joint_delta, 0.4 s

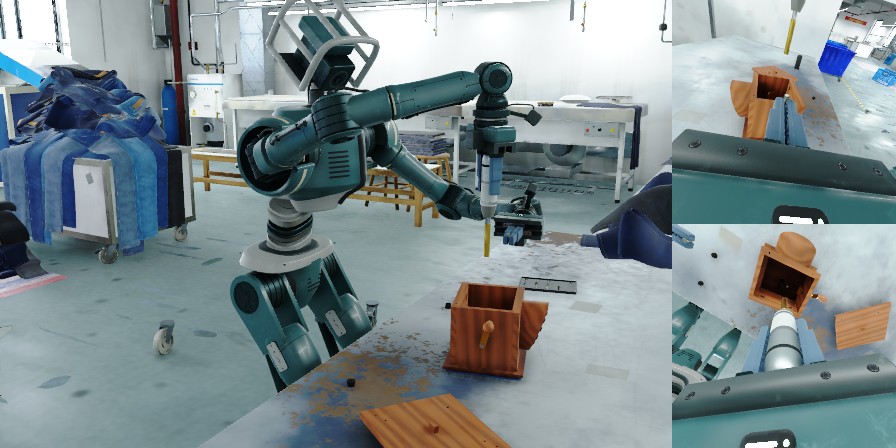R joints 113 28 -97 66 -73 102 -11, 551 -185 362, 0 0 -100, 76 -65 0, 32. L joints 42 29 -43 81 -55 55 -77, 530 19 205, 9 -99 -9, -100 -9 0, 2. Torso joints 378. Base. Camera 1020 -1482 623, -52 82 -24, 85 53 -2

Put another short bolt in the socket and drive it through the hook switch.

R514393523449522517564469 L500500500500500500500502 B500500500
